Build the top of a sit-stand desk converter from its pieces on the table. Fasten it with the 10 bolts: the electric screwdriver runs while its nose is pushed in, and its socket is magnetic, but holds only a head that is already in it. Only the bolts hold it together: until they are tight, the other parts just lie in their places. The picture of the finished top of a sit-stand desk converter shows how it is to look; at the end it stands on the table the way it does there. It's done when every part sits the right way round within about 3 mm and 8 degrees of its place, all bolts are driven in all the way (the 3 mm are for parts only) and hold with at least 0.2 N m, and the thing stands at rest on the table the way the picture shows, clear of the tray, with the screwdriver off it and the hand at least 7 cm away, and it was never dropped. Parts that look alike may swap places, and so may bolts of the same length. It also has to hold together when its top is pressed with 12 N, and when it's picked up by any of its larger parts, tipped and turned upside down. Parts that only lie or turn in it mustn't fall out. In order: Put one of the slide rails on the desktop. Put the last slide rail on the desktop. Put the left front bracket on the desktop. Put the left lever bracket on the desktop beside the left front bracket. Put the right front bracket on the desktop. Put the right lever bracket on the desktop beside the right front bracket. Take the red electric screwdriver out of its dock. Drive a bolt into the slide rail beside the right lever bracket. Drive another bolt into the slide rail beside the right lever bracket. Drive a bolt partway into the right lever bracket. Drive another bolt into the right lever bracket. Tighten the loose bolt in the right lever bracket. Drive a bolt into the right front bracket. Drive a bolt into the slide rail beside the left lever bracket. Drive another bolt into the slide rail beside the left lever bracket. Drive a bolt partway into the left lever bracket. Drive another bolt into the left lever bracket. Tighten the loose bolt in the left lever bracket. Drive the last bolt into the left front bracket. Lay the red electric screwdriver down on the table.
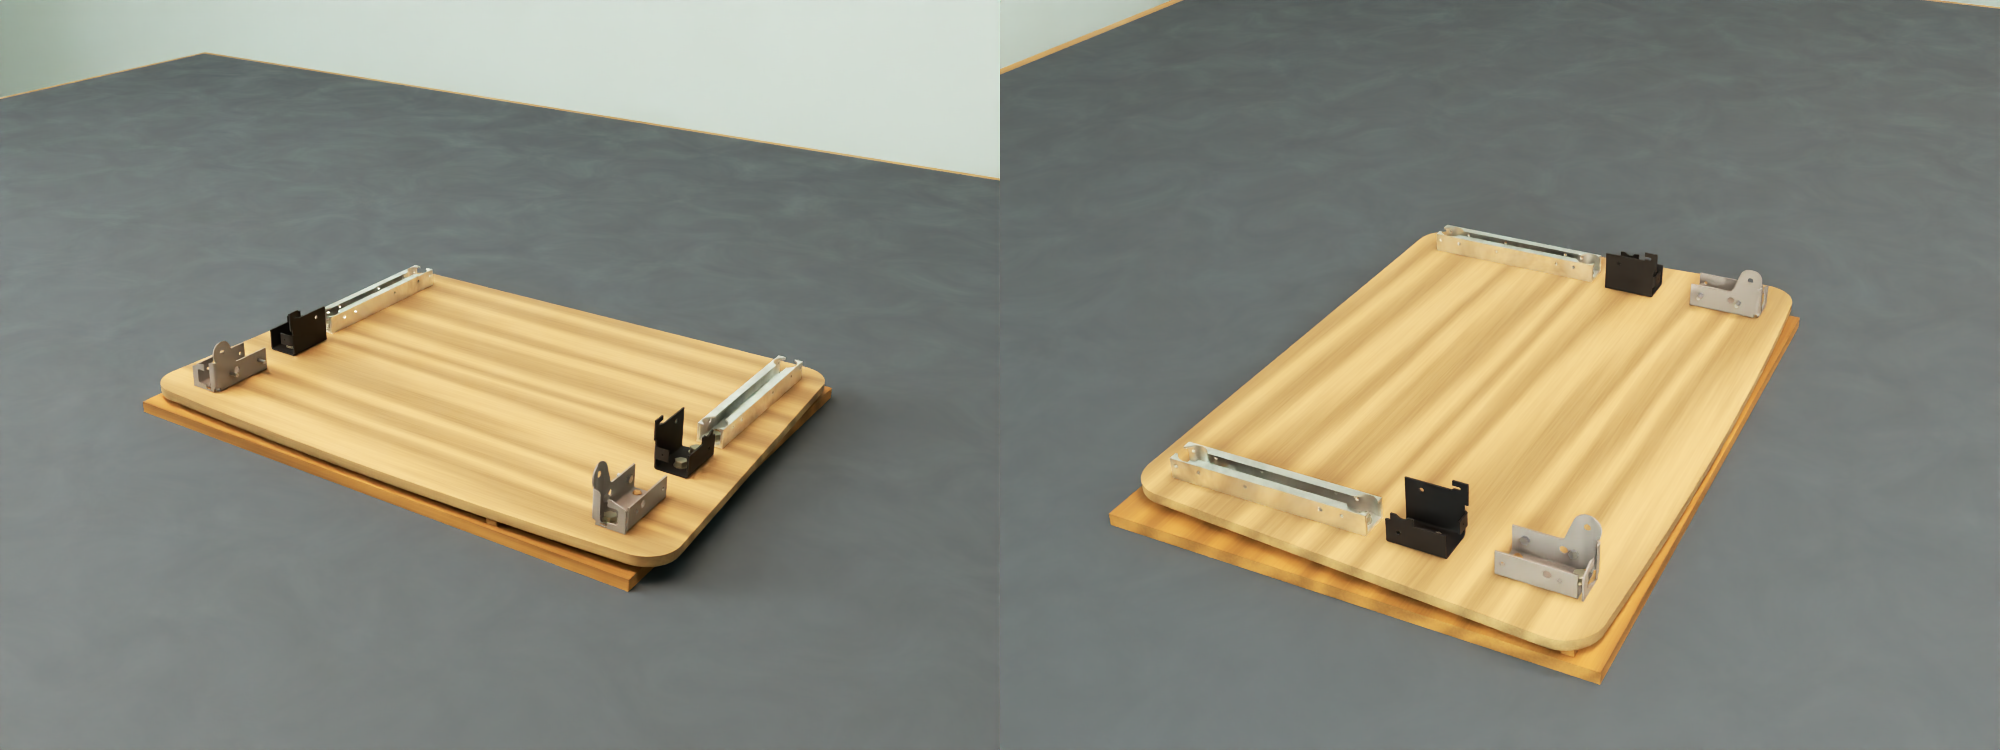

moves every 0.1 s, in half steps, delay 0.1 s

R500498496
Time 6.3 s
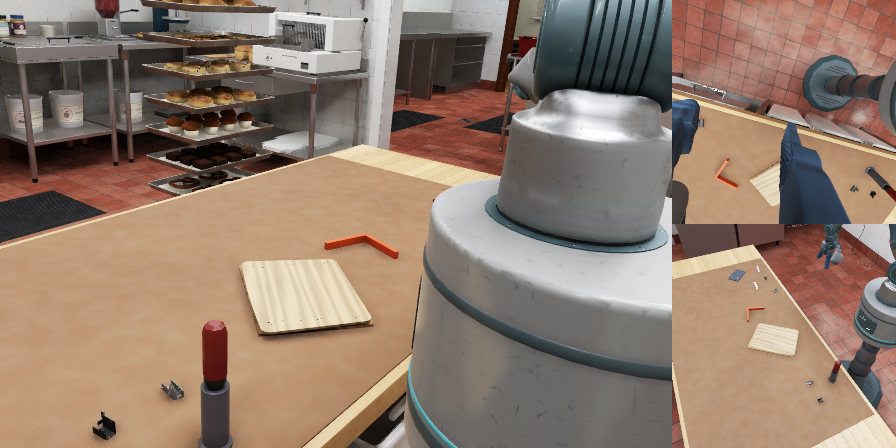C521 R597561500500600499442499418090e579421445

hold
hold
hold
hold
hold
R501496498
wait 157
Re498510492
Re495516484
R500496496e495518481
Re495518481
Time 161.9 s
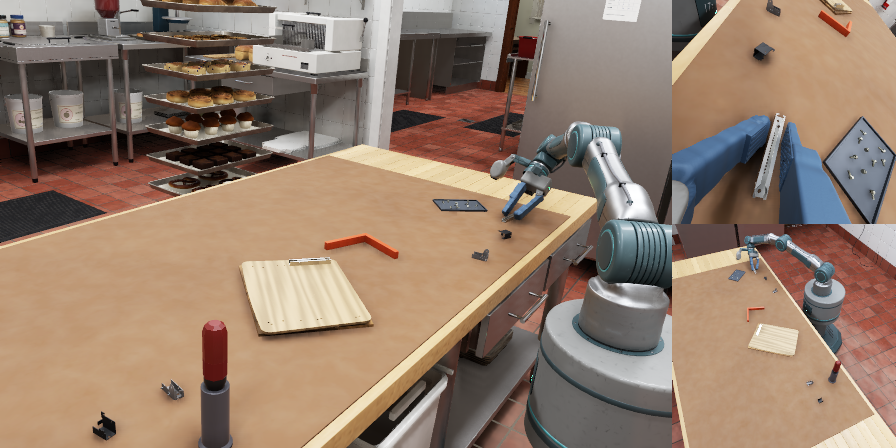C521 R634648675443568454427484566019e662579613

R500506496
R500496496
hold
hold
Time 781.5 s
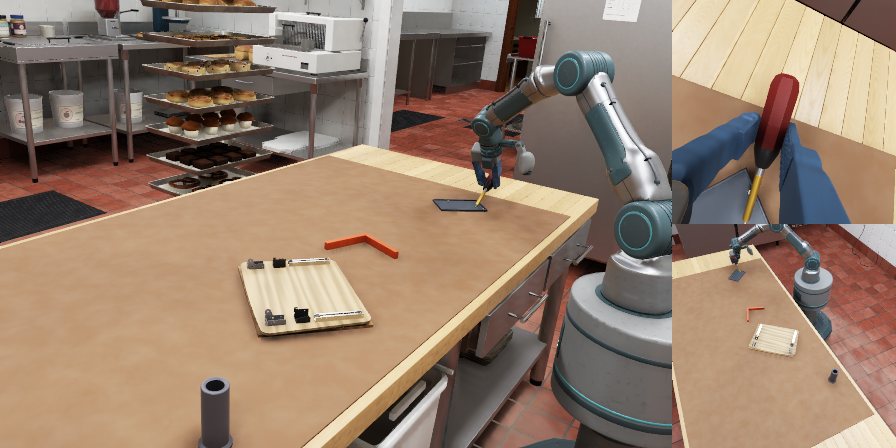C521 R636640721531587538584493446030e650537620

R497494494
R498494492
R497496489
R494496485
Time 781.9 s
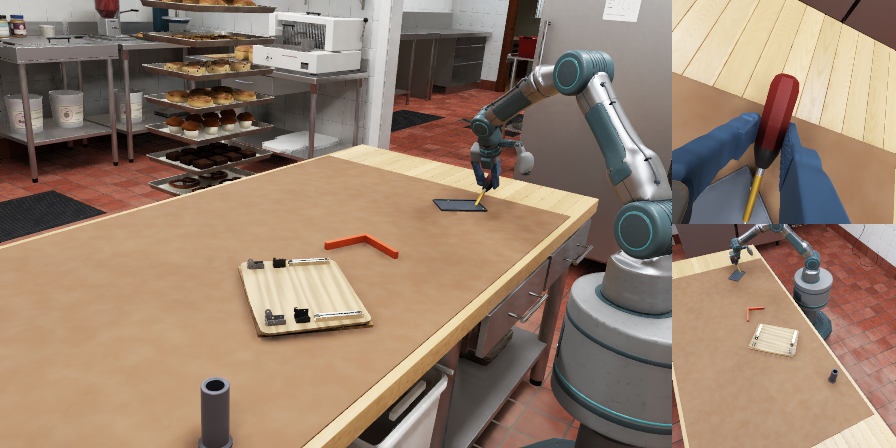C521 R635640721532587538584493446030e649536620

R491496479
R489496475499500502500
R488496477
R490496481
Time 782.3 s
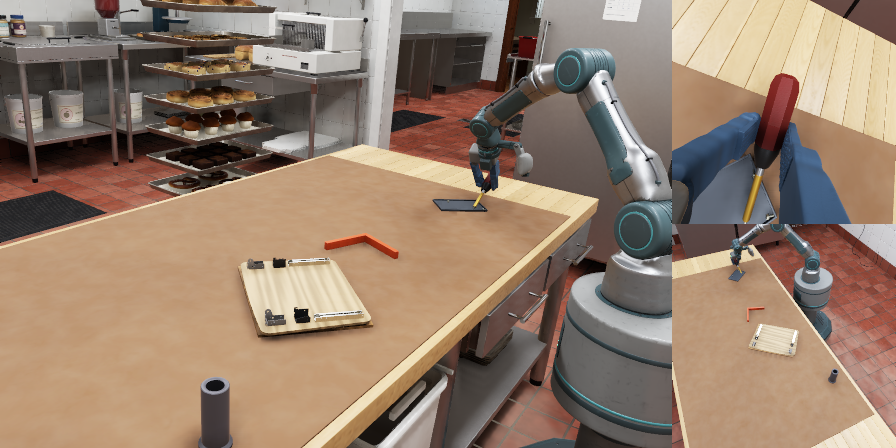C521 R633640717531587538584493446030e649535618

R495496484500504500500
R502496485500508500500
R511496481500516500500
R518496476500526500500
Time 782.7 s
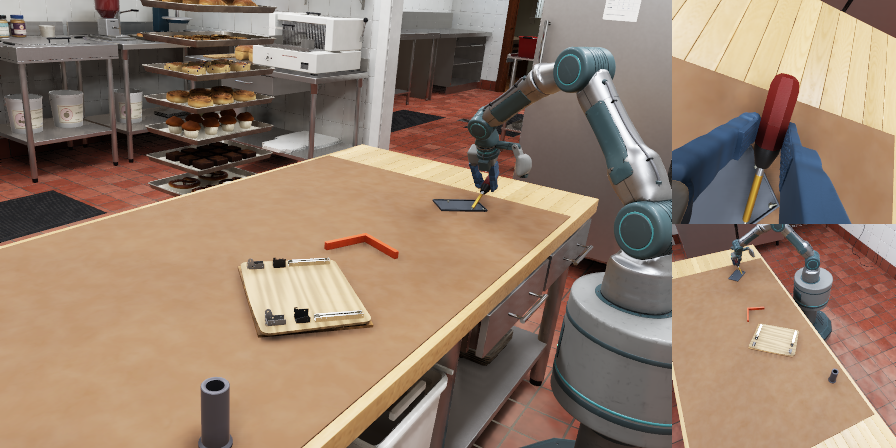C521 R632640714533587536582493443030e648534617

R520496472500530500500
R519496470499532502500
R518494469499532502500
R516494468498532499500
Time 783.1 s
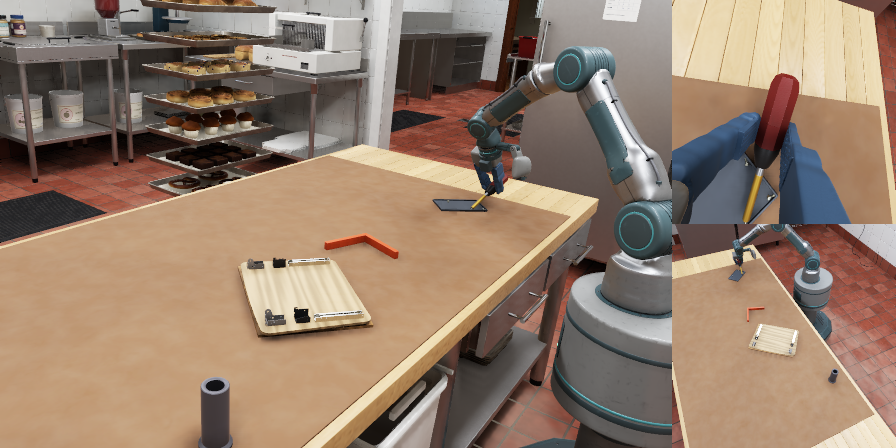C521 R636640708539588528567494426030e648534616

R514496467498532499500
R512498466500530500500
R506496469500526500500
R496494475500522500500
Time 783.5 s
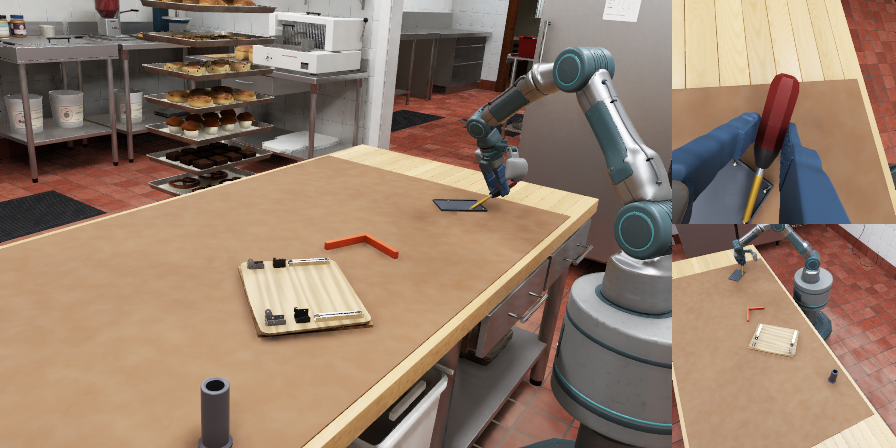C521 R639640701545588518548493413030e648534616

R485496482
R479498488499504502500
R475498491
R475496495
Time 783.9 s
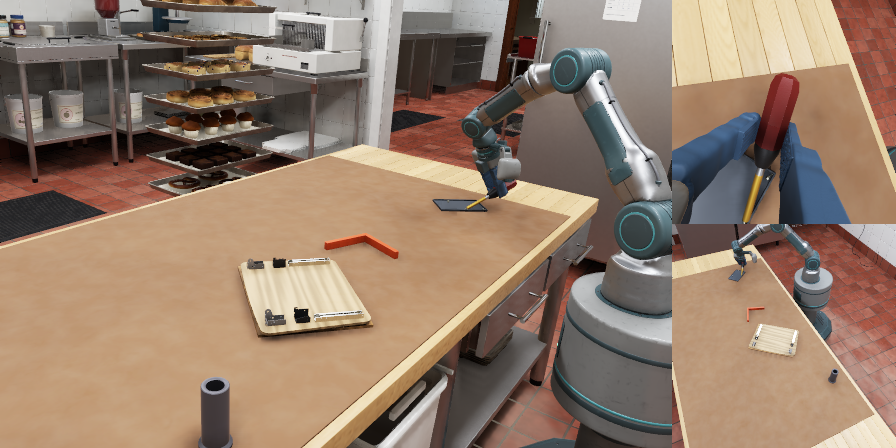C521 R636640698546588514541493409030e646535616

R473496494
R474496493
R476498494
R476496494
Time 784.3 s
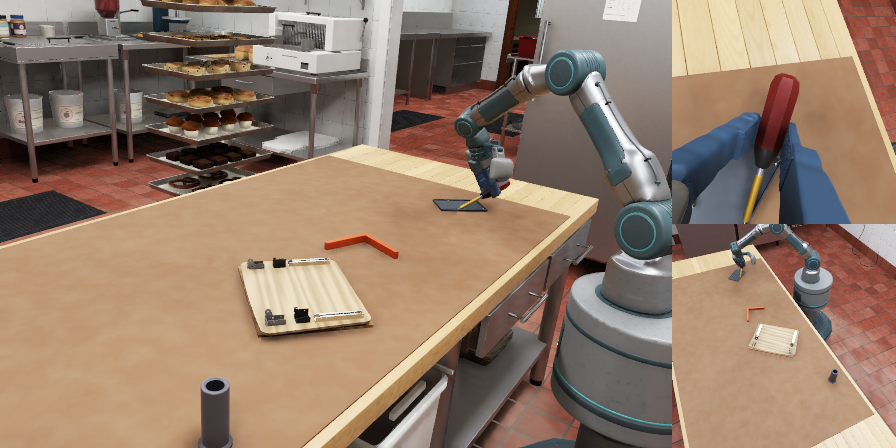C521 R630640698546588514541493409030e643536616

R476496494
R474496493
R474498493501500503500
R474498493
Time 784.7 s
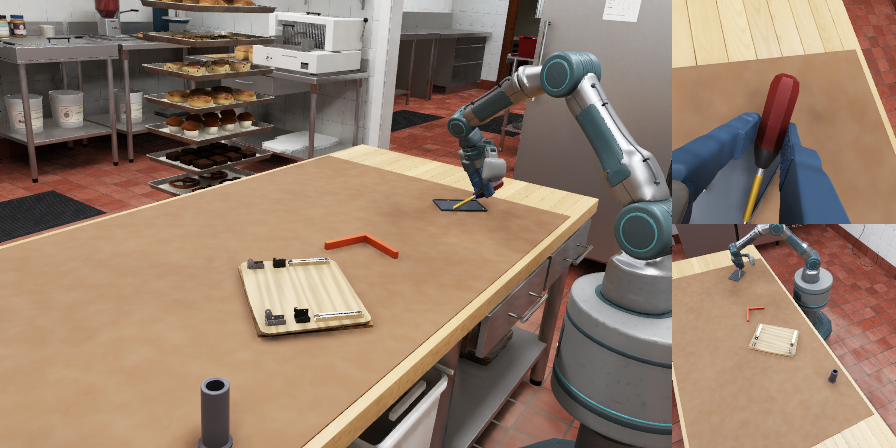C521 R625641697545588514541493409030e641537616

R478496495
R480494496
R484494496
R489496496
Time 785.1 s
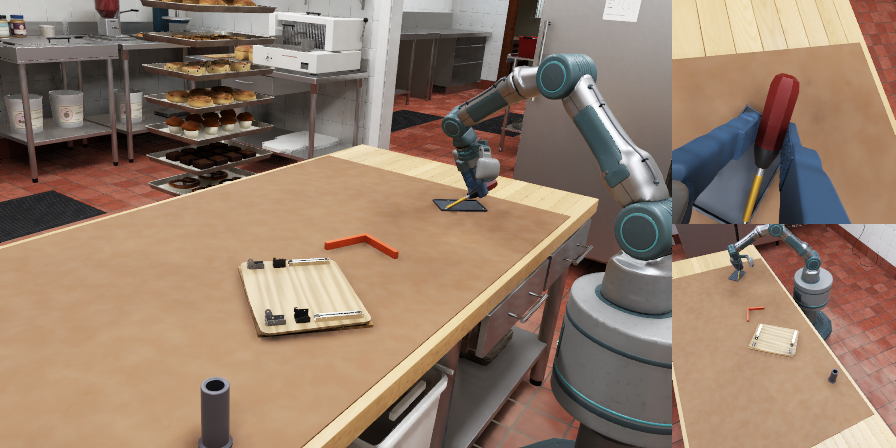C521 R620641696545588514541493409030e638538616

R495500497499500502500
R499502497497500505500
hold
hold
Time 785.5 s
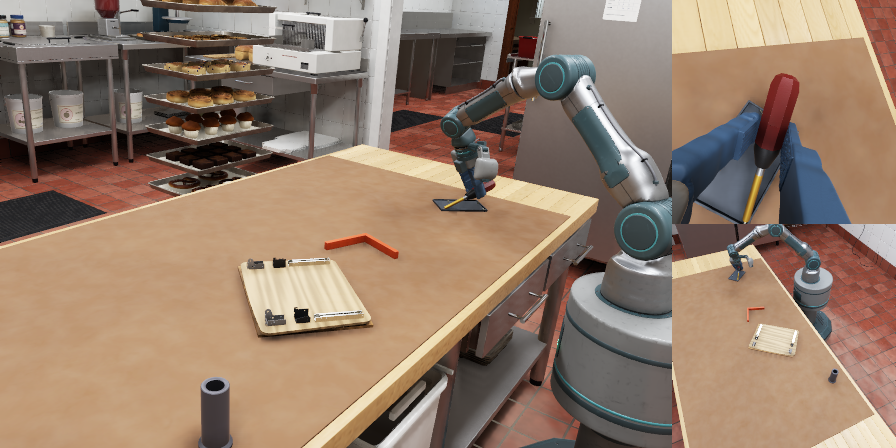C521 R619641696543590512541493409030e638539617

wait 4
R499496497
hold
R497496496
hold
hold
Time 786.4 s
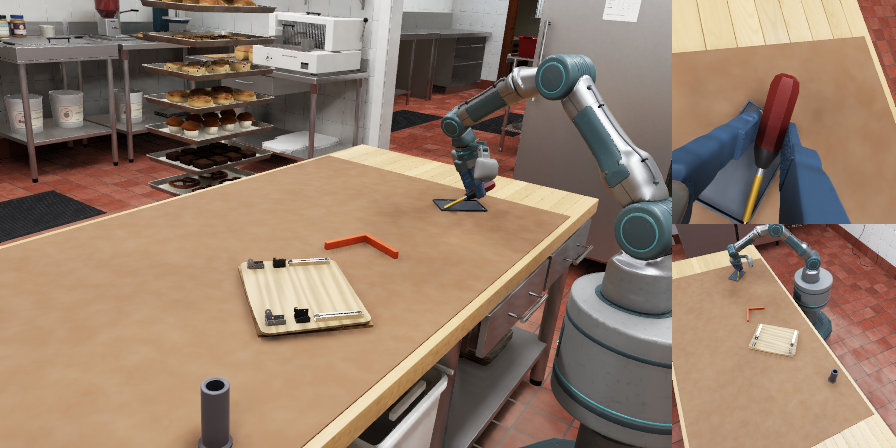C521 R619641696543590513541493409030e638539617

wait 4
R501496498503498502500
R500498500510494506500
R501496498506496501500
R500494496488504493500
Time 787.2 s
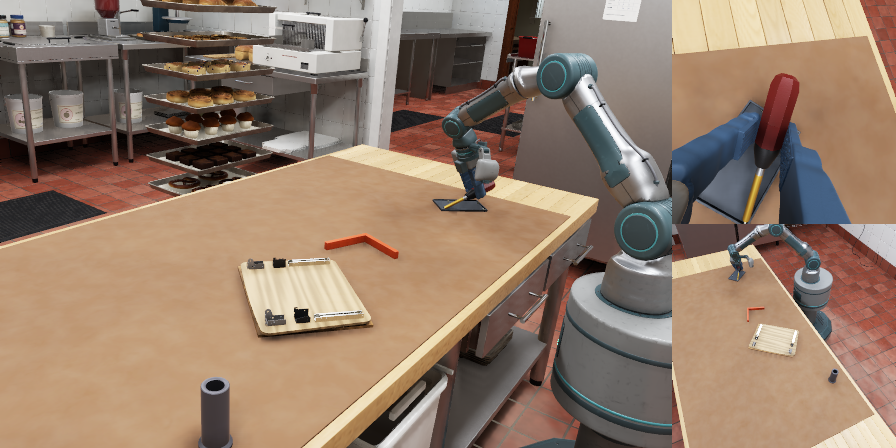C521 R619642696541590516543497410030e639537615

R498494495478508490500
R499498497
R502494497
R506490497
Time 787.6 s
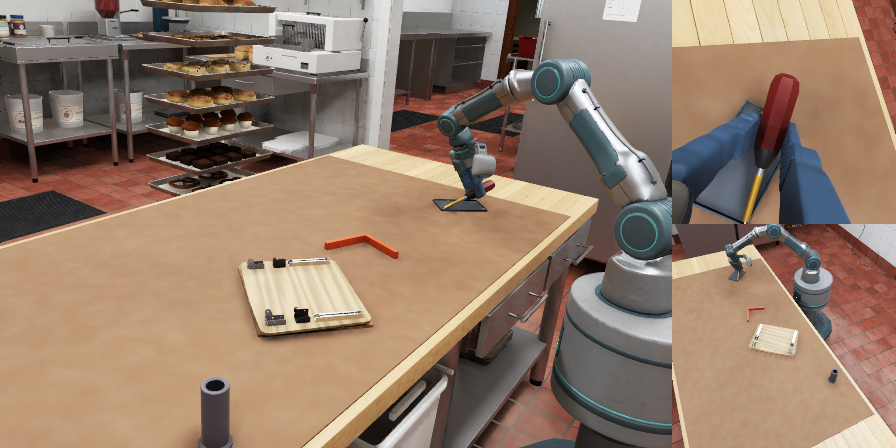C521 R619641696545589506540486409030e637542619

R514486503
R520486509503500499500
R525484512506498501500
R526482510505498503500
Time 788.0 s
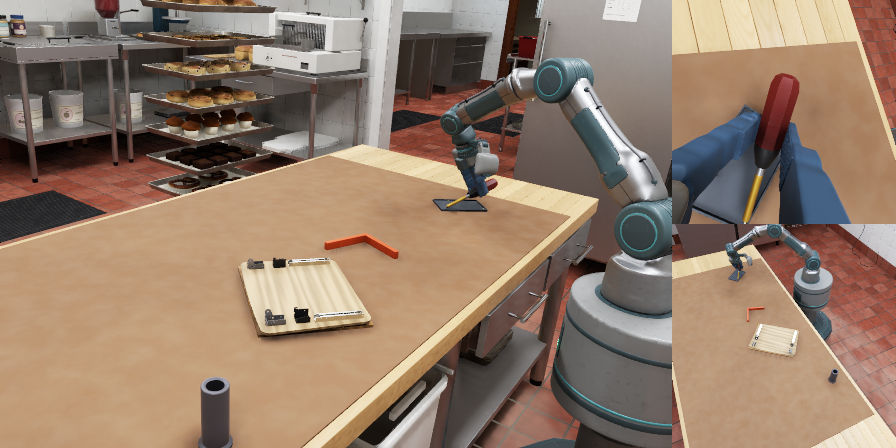C521 R621640697545589507539487409030e638541619

R523484508503498502500
hold
hold
hold
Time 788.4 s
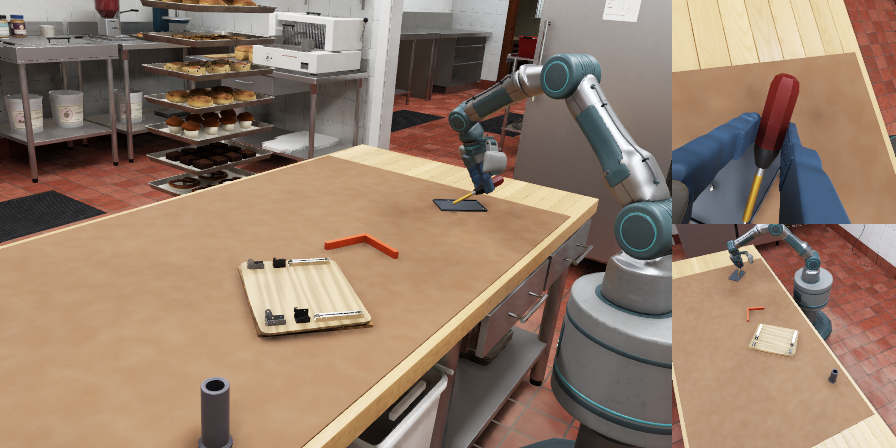C521 R626638699544589510541490409030e641539618

hold
hold
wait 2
R501494498502500501500
hold
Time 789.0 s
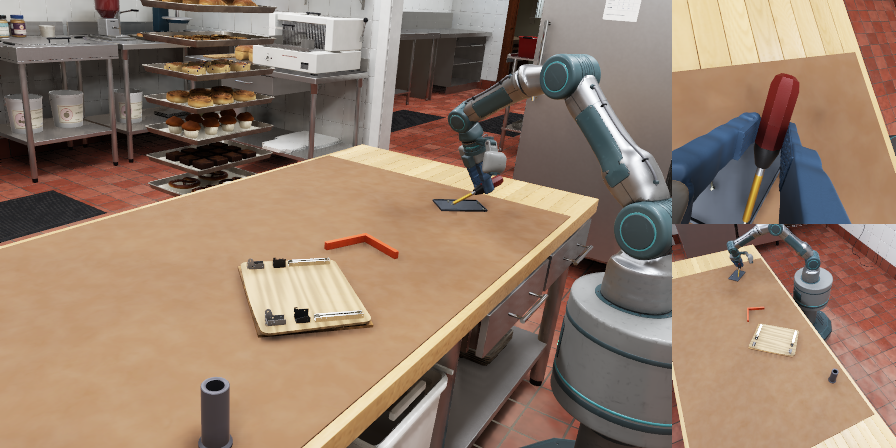C521 R625638699544589510541490409030e641539618

hold
hold
hold
hold
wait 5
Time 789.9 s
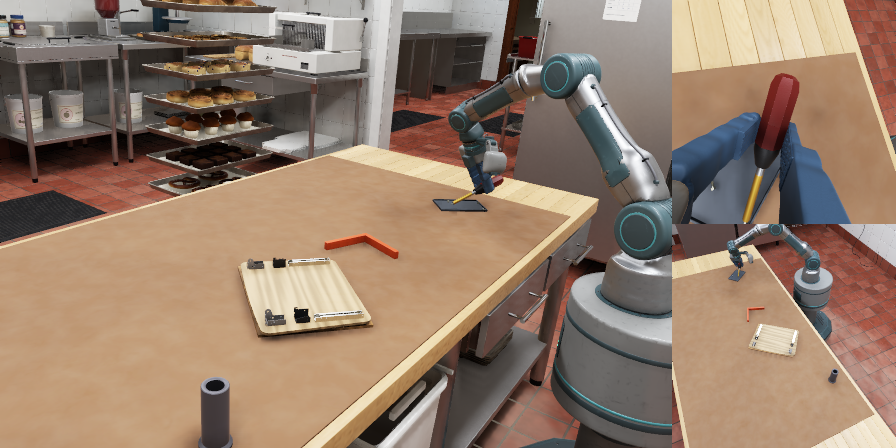C521 R625638699544589510541491409030e641538618

hold
hold
hold
hold
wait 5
